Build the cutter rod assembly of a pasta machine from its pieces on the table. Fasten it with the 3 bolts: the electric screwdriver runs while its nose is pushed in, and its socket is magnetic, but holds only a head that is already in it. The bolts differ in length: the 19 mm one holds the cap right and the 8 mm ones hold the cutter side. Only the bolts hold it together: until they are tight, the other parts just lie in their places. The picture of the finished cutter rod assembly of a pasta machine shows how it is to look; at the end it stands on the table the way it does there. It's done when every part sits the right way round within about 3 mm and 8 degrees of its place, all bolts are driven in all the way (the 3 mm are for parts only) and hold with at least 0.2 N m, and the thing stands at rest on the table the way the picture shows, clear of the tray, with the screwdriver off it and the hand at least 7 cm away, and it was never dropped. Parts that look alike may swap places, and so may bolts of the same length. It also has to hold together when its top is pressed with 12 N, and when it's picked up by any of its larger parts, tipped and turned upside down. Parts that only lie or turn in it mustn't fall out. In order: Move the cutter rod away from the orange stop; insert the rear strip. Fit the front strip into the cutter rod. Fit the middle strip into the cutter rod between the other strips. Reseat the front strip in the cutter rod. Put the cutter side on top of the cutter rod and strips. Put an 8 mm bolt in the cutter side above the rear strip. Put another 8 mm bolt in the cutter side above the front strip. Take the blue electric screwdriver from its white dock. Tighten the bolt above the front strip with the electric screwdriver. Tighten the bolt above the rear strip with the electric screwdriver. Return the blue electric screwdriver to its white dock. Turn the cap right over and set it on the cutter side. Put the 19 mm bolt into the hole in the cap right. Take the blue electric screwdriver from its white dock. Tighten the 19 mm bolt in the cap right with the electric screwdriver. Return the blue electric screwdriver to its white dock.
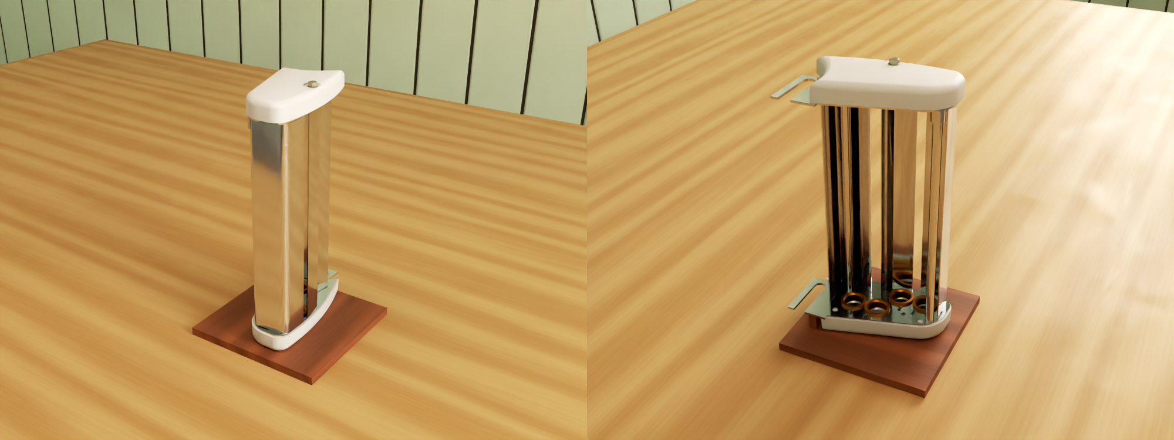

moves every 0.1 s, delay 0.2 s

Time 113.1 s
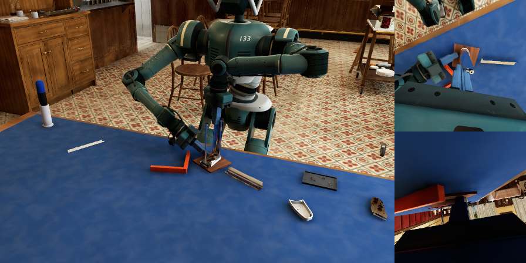C527 R511666528578556470536501593000e428618605 L518634528495600501560504420000e592569507

L499501499
L499501499500499501500
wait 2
L499501499499500501500
hold
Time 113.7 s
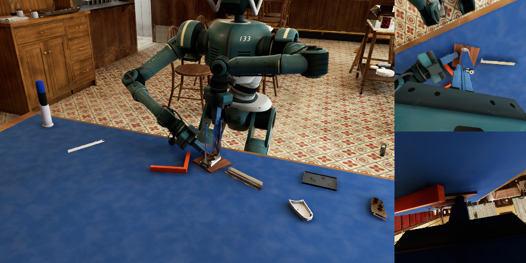C527 R511666528578556470536501593000e428618605 L518634528495600501561504421000e592569507

L499501499499500502500
hold
hold
L499502499500500500500
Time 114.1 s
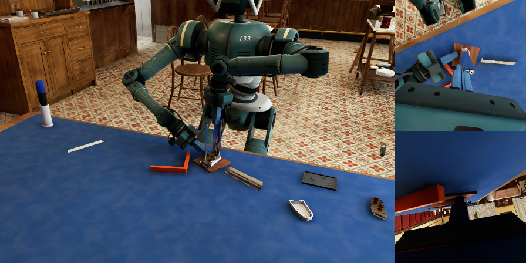C527 R511666528578556470536501593000e428618605 L518634528494600500561504421000e592569507

hold
L500501499500500500500
L500501499500500499500
hold
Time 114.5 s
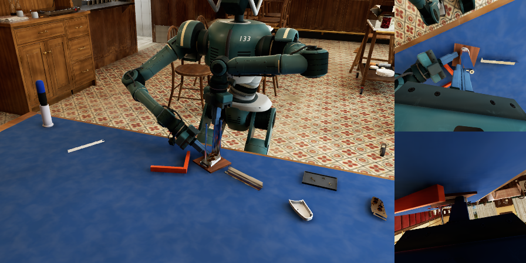C527 R511666528578556470536501593000e428618605 L518634528494600500561503421000e592569507

R499505502 L500502500501500499500
hold
L501502501501500499500
hold
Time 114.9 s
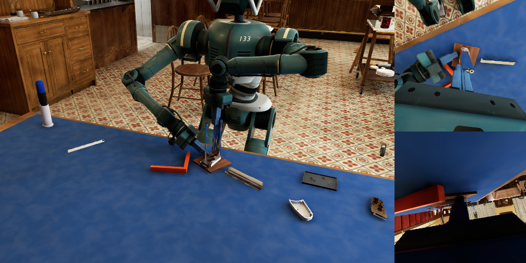C527 R511666528578556470536501593000e428618606 L518634528495600501561503421000e591569507

L501502500499500498500
hold
L501501500498500498500
L501501500
L501501499499500500500
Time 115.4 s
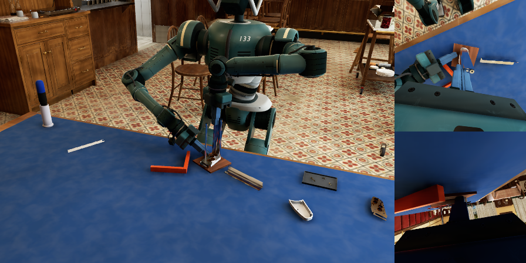C527 R511666528578556470536501593000e428618606 L518634528496600499561502421000e590568507

L501502499499500499500
R500506501
hold
hold
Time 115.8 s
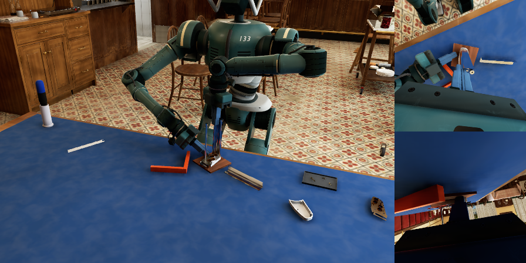C527 R511666528578556470536501593000e428618606 L518634528497600498561500421000e590568507

hold
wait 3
Le501543498
hold
L502501498500500499500
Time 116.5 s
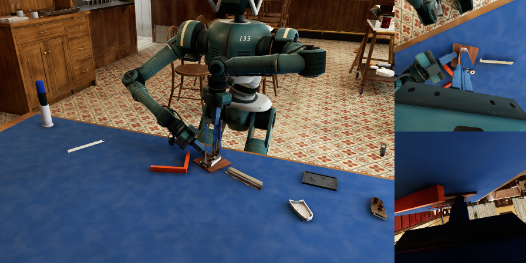C527 R511666528578555470536501593000e427619605 L518634529497600497561500421000e590575507

R499505501
L501502498
R500505501 L502502497499500498500
L502502497499500497500
